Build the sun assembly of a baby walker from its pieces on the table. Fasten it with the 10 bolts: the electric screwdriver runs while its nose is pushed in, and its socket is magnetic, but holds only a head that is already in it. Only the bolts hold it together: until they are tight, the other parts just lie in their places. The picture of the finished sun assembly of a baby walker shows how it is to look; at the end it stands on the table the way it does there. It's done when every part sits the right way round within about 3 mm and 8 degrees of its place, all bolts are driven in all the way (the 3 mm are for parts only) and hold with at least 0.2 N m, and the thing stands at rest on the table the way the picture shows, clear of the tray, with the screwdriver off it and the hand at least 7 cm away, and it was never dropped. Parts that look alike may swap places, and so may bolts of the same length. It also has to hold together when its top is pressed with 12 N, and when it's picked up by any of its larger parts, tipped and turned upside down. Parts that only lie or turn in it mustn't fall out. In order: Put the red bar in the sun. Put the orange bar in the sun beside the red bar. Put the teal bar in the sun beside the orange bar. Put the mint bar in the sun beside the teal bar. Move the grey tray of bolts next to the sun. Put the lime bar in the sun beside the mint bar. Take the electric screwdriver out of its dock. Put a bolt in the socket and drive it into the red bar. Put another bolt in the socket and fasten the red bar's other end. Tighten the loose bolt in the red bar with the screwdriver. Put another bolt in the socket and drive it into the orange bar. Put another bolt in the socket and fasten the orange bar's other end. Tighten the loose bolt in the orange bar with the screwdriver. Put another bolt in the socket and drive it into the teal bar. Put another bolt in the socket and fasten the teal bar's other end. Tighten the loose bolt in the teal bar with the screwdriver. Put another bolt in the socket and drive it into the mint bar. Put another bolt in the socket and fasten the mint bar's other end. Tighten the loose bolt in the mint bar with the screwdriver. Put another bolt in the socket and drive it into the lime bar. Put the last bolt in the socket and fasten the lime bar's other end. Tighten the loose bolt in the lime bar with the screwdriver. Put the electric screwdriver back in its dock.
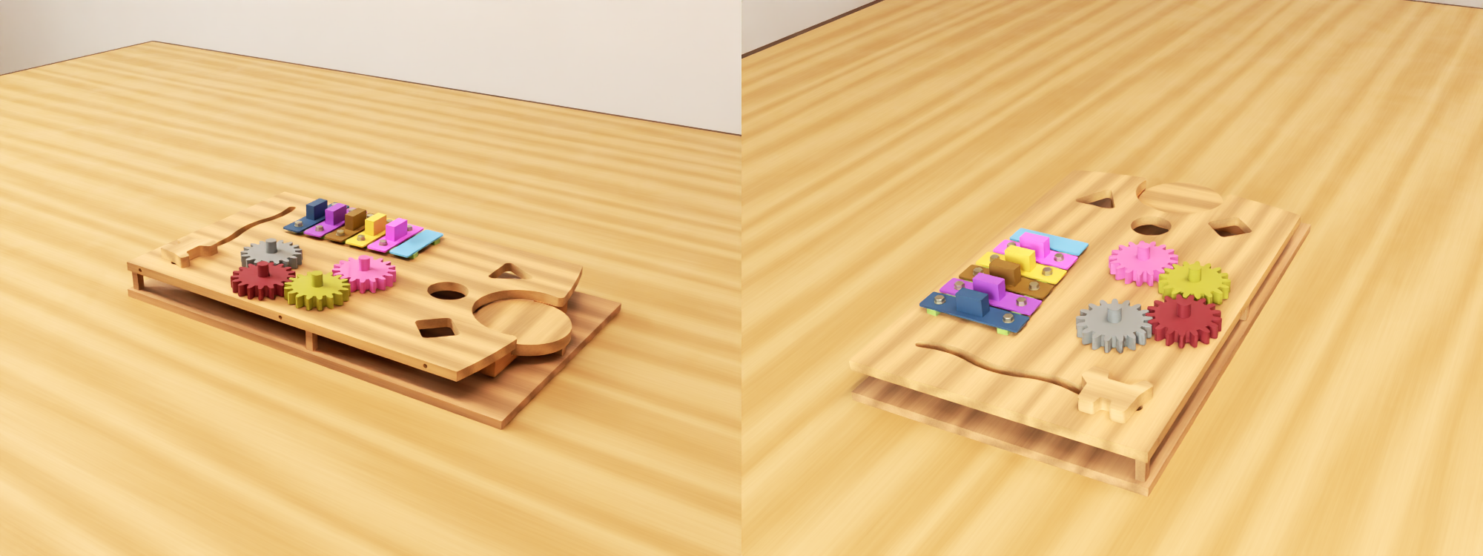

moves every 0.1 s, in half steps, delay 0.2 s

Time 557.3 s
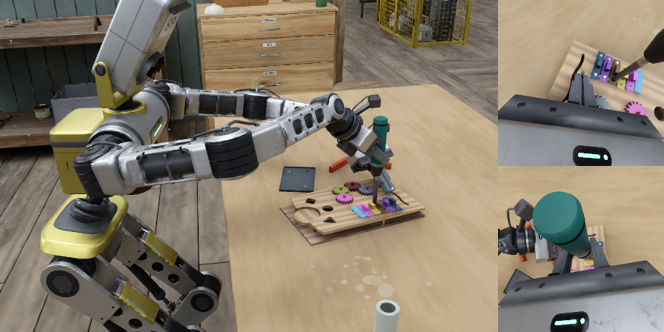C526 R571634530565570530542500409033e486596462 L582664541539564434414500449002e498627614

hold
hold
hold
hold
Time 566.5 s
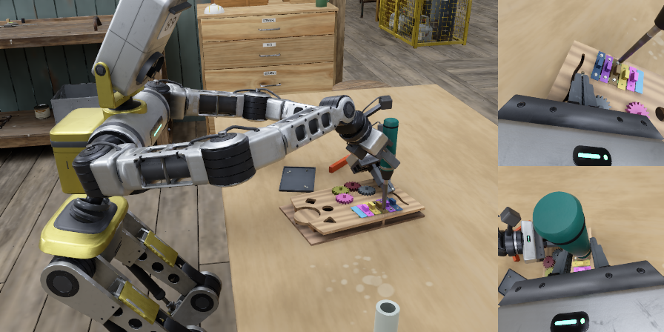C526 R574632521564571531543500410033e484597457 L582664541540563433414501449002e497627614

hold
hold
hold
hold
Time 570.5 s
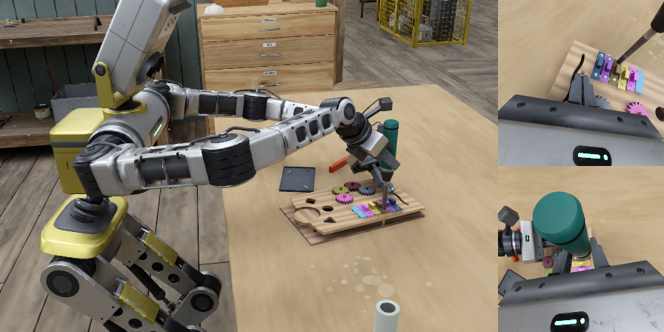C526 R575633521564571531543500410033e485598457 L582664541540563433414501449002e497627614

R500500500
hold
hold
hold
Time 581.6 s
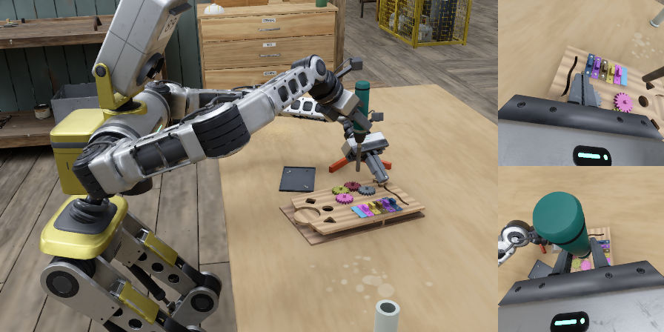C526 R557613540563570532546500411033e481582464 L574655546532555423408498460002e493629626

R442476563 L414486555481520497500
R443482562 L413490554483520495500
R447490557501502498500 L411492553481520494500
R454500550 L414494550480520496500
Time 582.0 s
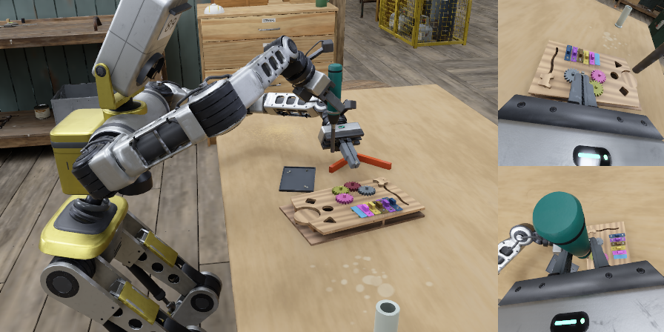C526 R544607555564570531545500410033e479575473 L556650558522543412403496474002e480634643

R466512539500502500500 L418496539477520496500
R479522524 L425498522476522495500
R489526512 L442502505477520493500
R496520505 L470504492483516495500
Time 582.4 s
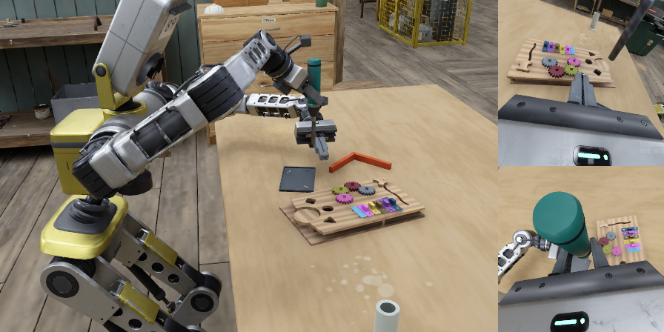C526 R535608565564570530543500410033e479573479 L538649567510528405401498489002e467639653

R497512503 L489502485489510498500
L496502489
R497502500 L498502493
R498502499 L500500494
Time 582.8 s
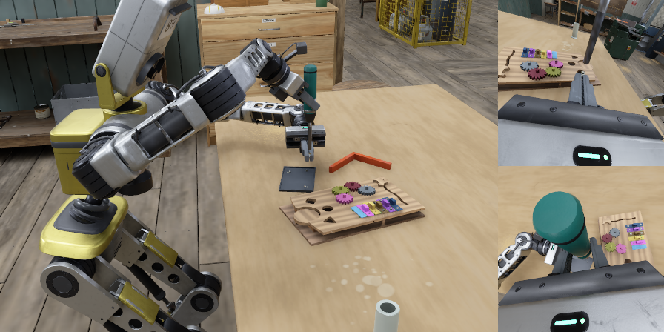C526 R534612566564570531543500410033e480574479 L532650565501517401400500499002e467642652

R498502499
hold
hold
hold
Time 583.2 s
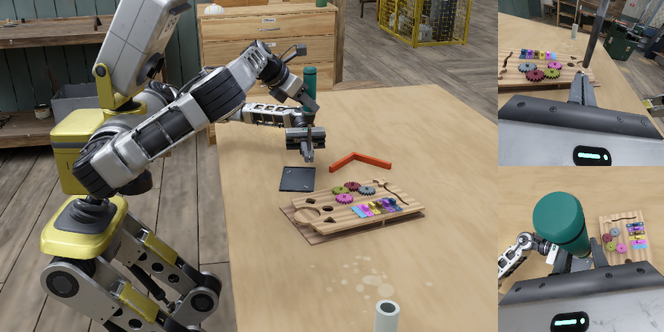C526 R534613566564570531543500410033e480574479 L532650565501517401400500499002e467642652

hold
hold
hold
hold
hold
hold
hold
R500498500
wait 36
R498500499501500498500
R501506496504500498500
R502510494507500498500
R501508496506500500500
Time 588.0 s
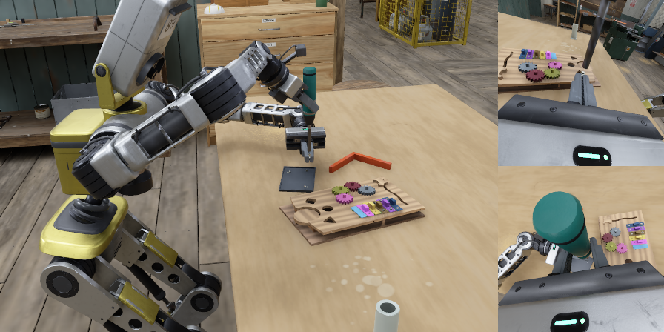C526 R534614566565569531543501410033e480575478 L532650565501517401400500499002e467642652

R500504500
hold
R500500500
R498500499
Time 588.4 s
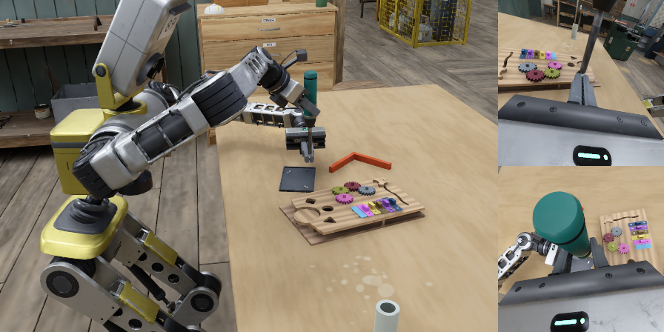C526 R534615565565569533543503410033e480576477 L532650565501517401400500499002e467642652

R497500500
hold
R500502500
hold
hold
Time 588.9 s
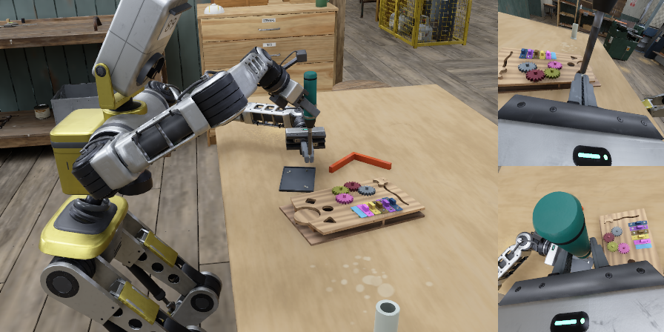C526 R534616565565569533543503410033e480576477 L532650565501517401400500499002e467642652

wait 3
R498502499
hold
R499504502
R499508502 L500496500
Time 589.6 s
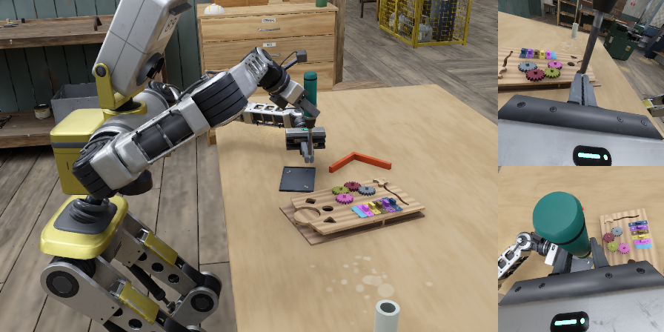C526 R534616565565568533543503410033e480576477 L532650565501517402400500499002e467642652

R499512502
R500514500
R500514500
R499512502
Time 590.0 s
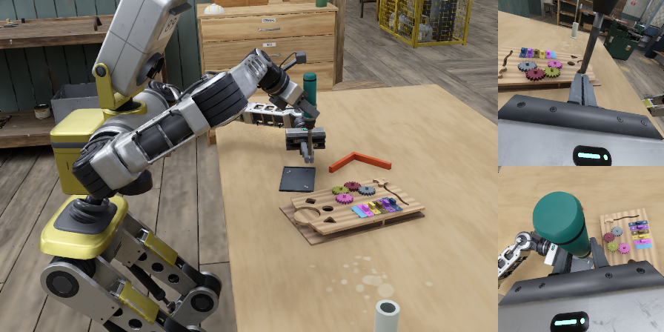C526 R534617565565568533543502410033e481576477 L532650565501518402400500499002e467642652

hold
R500504503
R502498501
R500496500
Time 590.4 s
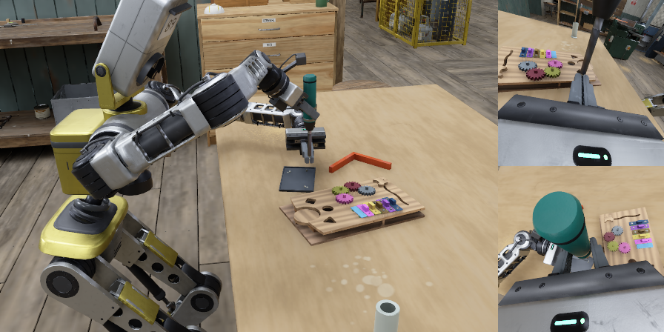C526 R534618565565569533543503410033e481576477 L532650565501517402400500499001e467642652

R500496500
hold
hold
hold
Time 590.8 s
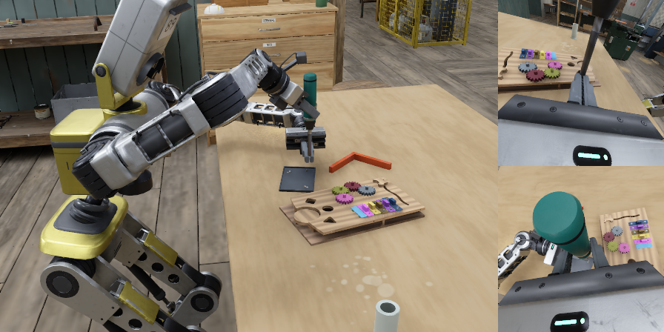C526 R534617565565569533543503410033e481576477 L532650565501517401400500499002e467642652

hold
hold
hold
hold
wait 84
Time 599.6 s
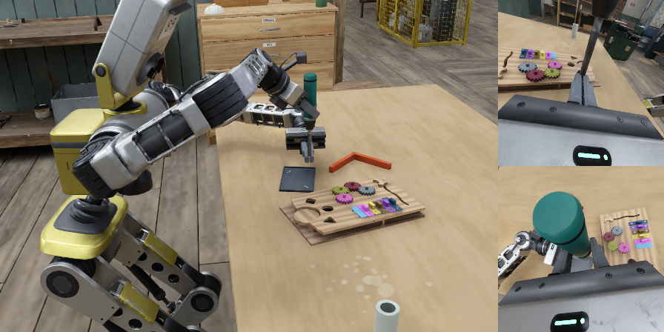C526 R534617565565569533543503410033e481576477 L532650565501517401400500499002e467642652

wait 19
L498500499500500500514
hold
hold
hold
hold
hold
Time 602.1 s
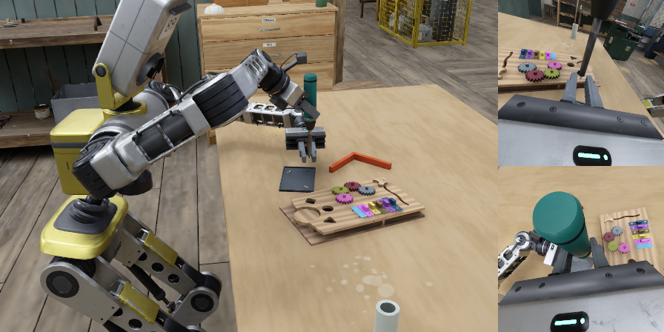C526 R534617565565569533543503410033e481576477 L532650564501517401400500499016e467642652

R500492500
R500482500
R501474496 L500498506
R505468488 L500496518503500500500
R515468476 L499498528511500499500
R527476463498502499500 L500502527524500500500
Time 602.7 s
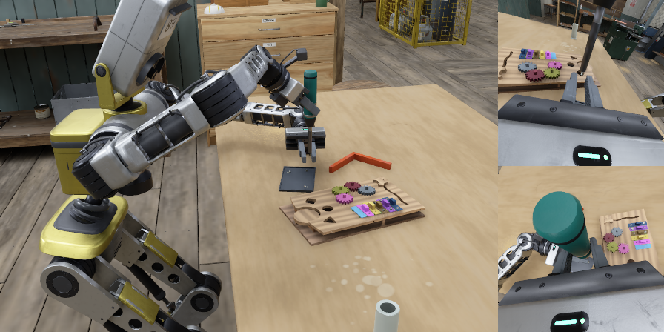C526 R534612564565569533543503410033e480575476 L532650566501518402400500499016e466642652

R537490452 L500508521531500501500
R543500445499500502500 L500510521534500501500
R547504443 L500512524536500502500
R547506443 L502512525536500502500
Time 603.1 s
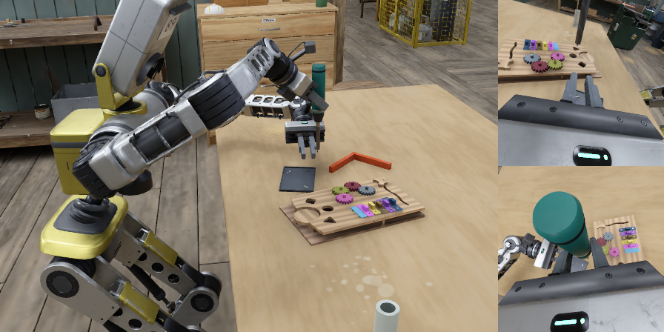C526 R541610556565569532543502410033e480577470 L532651571501535406400500499016e467635655

R544510443e498516469 L502514525537500500500
R544514443 L500514527537500500500e511468502
R543516445498502499500 L500514527537500500495
R542520446 L500514527537500500500
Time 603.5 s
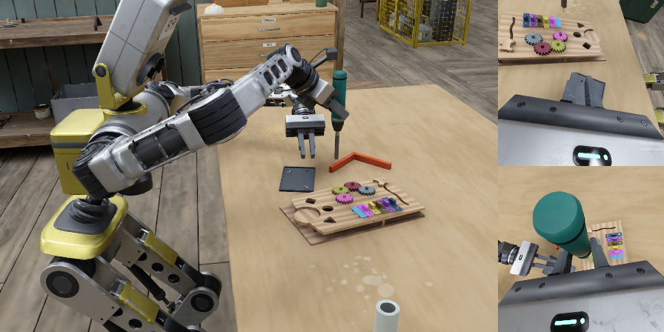C526 R551612543564570532543502410033e480582463 L532654577501559419400499499016e469629655

R542522449 L500516524536500502500
R542526449499500502500 L502516525534500501500
R539528452 L502516525535500499500
R534526458 L502518525537500500500
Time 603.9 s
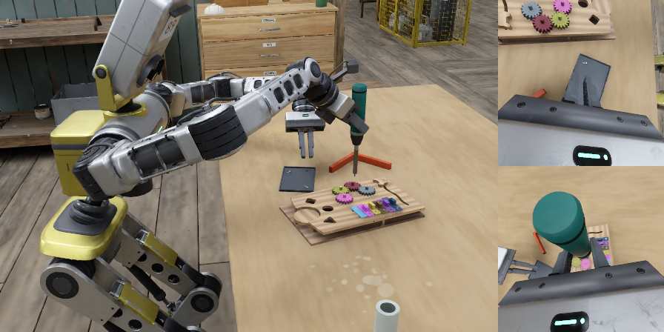C526 R562618530564570531542501409033e481587458 L533657583501581441400499498011e472625654

R527526463 L500518524537498500500
R521528470498500499500 L500516524537498500500
R515528476 L500516521535500499500
R509526487 L501516517535500499500
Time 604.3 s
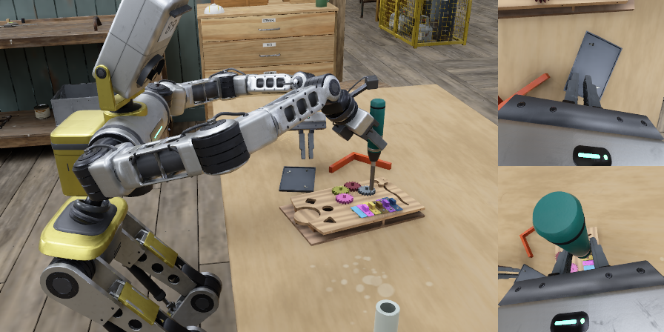C526 R568623523564570531542501409033e482592455 L533661588501593462400500497011e476622651

R504522495500500500500 L501516514537500500500
R499516502 L501516514537500500500
R499510502 L499516513530498499500
R497506500 L498516506516498500500
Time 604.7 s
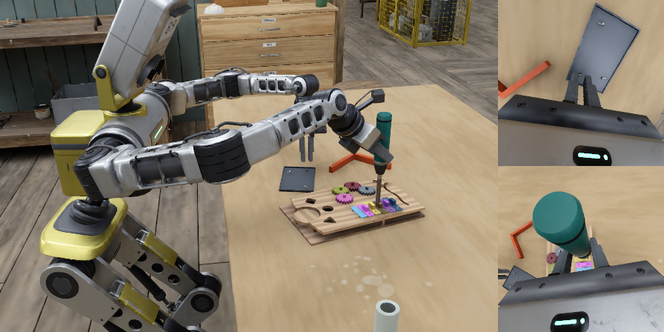C526 R570629520564570530542500409033e482595455 L533664592501599489400500497011e481620646

R497504500 L500516500
R500502500 L500512500
L500506500
R500500500 L500504500
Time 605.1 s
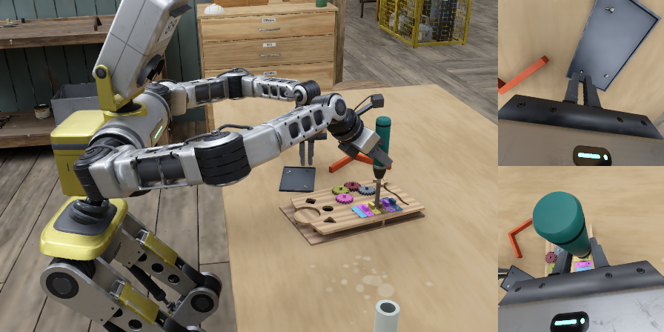C526 R570631520564570530542500409033e482596454 L533668593501600500400501496011e482620645

L500504500
hold
hold
hold
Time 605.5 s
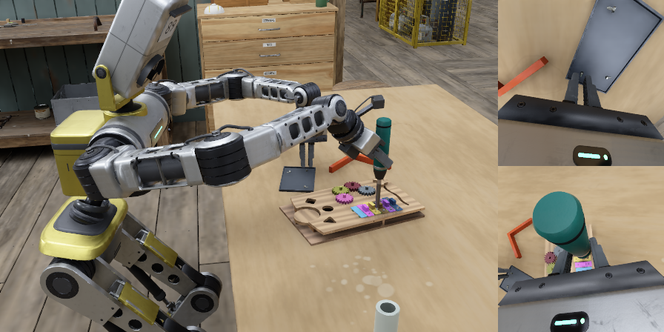C526 R570632520564570530542500409033e482596454 L533669593501600500400501496011e482621645

R498498499
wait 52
L500502500500504500500
R497500500e500492500 L500506500500506500500
R497502500 L500510500500506500500
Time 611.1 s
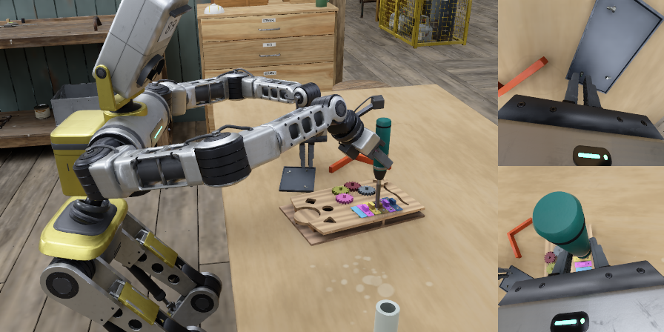C526 R570632520564570530542500409033e482596454 L533669593501600499400501496011e482621645

L499510502500504500500
R500502500 L499508502
R499500502 L500506500
R499500502 L500506500
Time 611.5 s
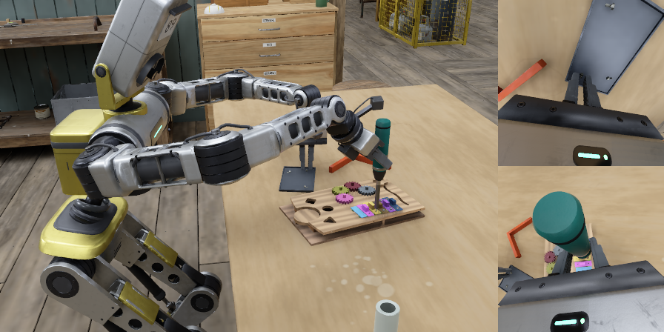C526 R570632520564570530542500409033e482595454 L533671593500600499400500500011e482621645

L500504500
L500502500
R497500500 L500502500
L498502499
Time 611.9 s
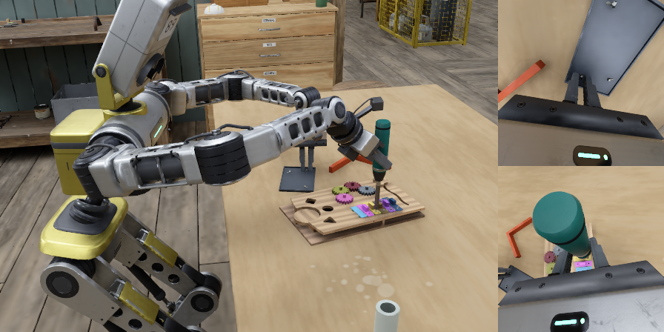C526 R570633520564570530542500409033e482595454 L533672593500600499400500500011e482622645

R500498497
R501498498
L500500500
hold
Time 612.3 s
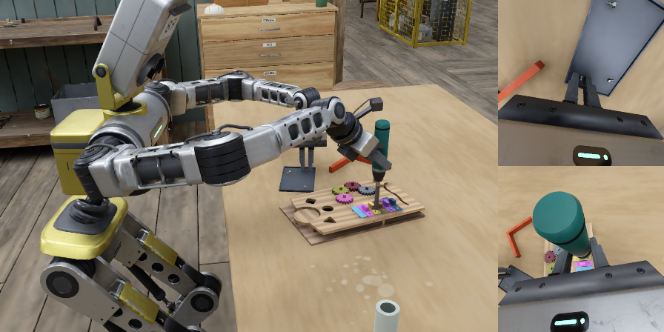C526 R570633520564570530542500409033e482595454 L533672593500600499400500500011e482622645

L500500500500500500489
hold
R498498499
hold
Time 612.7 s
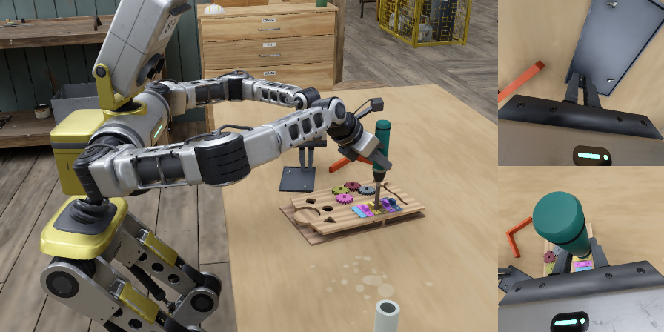C526 R570633520564570530542500409033e482595454 L533672593500600499400500500006e482622645

hold
R501498498
hold
R501496498
hold
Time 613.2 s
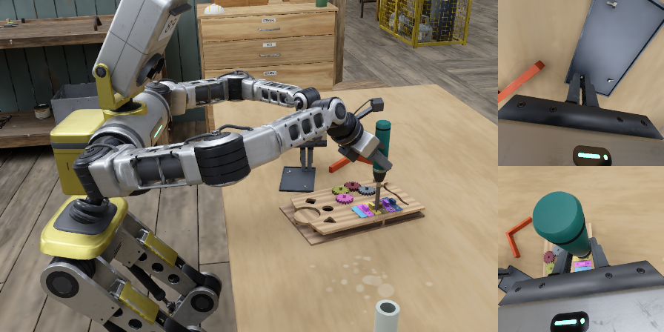C526 R570633520564570530542500409033e482595454 L533672593500600499400500500006e482622645

R498498499
R500500500
R501500498
R500502500
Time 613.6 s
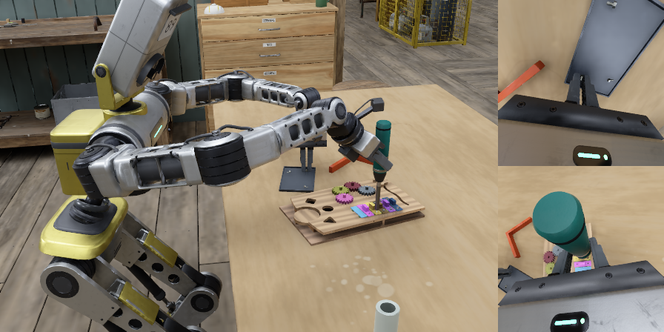C526 R570633520564570530542500409033e482596454 L533672593500600499400500500006e482622645

hold
hold
R498498499
hold
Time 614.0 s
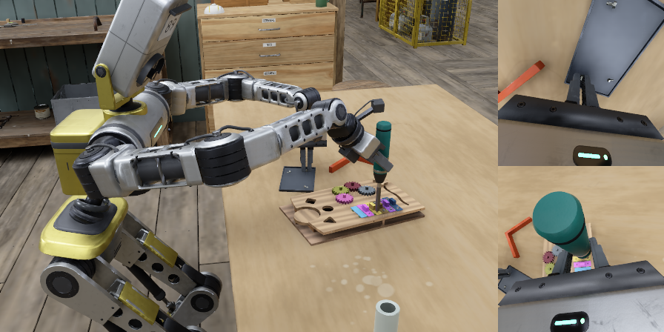C526 R570634520564570530542500409033e482596454 L533672593500600499400500500006e482622645

R498498499
hold
hold
R501500498
R503500500
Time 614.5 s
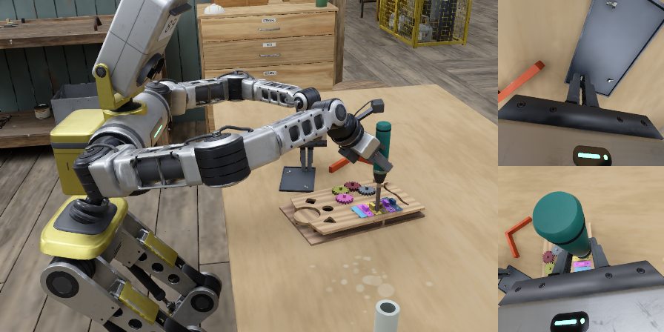C526 R570634519564570530542500409033e482596454 L533672593500600499400500500006e482622645

R502500501
R499500502
hold
R498500499
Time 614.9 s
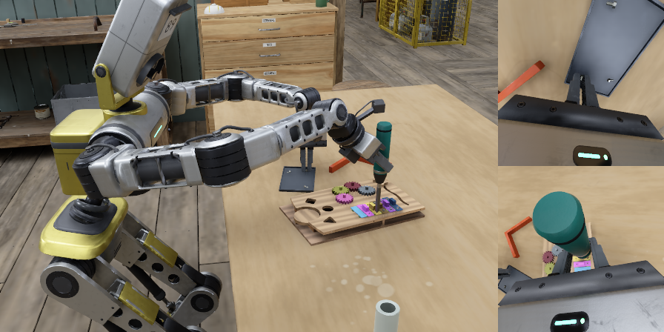C526 R570634520564570530542500409033e482596454 L533672593500600499400500500006e482622645

R500500497
R501500498
R503500500
R502500501
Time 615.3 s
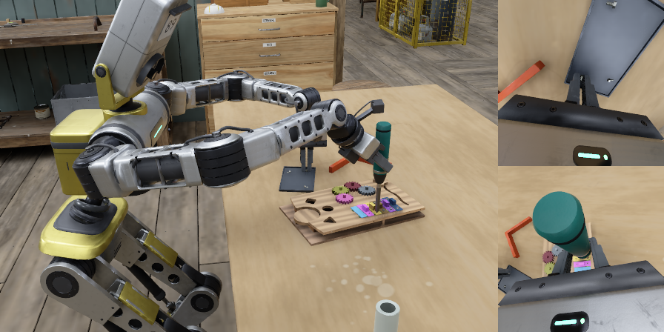C526 R570634519564570531542501409033e482596453 L533672593500600499400500500006e482622645

R500500503
R500500500
hold
hold
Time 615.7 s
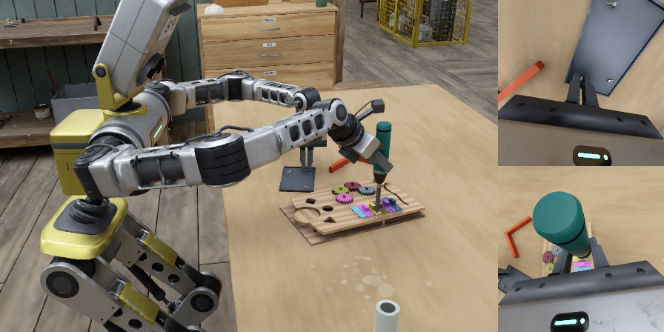C526 R570634520564570530542500409033e482596454 L533672593500600499400500500006e482622645

R500502500
hold
hold
hold
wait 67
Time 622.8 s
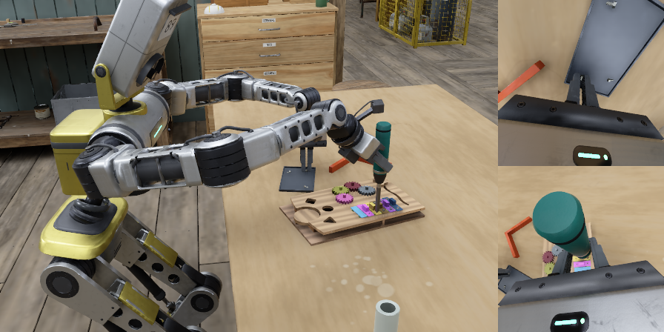C526 R570634519564570530542500409033e482596453 L533672593500600499400500500006e482622645

hold
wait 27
L500496500
R500504500 L500488500
R498508499 L501488496
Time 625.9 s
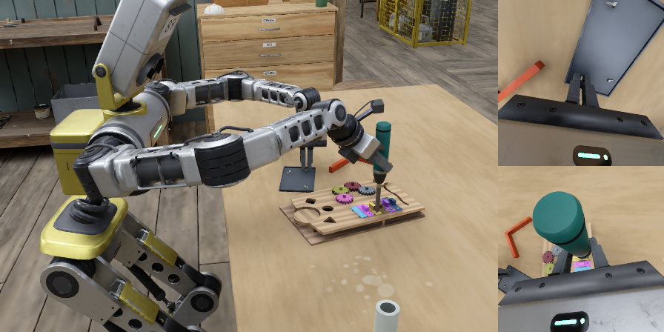C526 R570634519564570530542500409033e482596453 L533672593500600499400500500006e482622645

R498510499 L501496490
R500510500 L502502489
L501506493
L501508496
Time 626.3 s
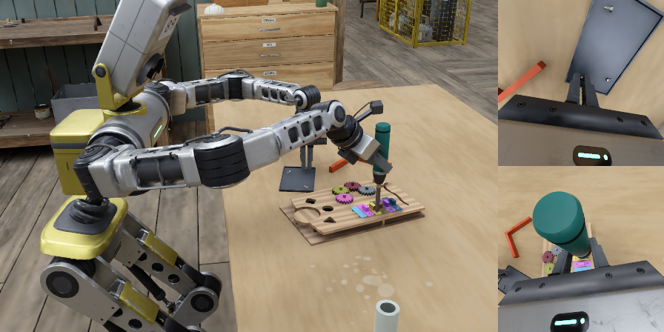C526 R570634519565570531542500409033e482596453 L533670592500600499400500500006e483621644

L501506498
R500508500 L500504500
L500504500
L500502500500500500515
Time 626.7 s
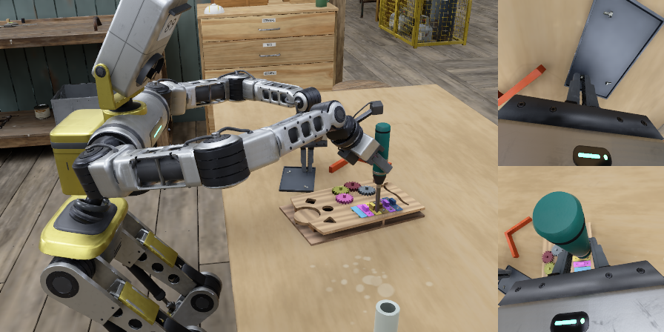C526 R570634519565570530542500409033e482596453 L533671591500600499400500500006e483622644

L500502500500500500506
hold
hold
hold
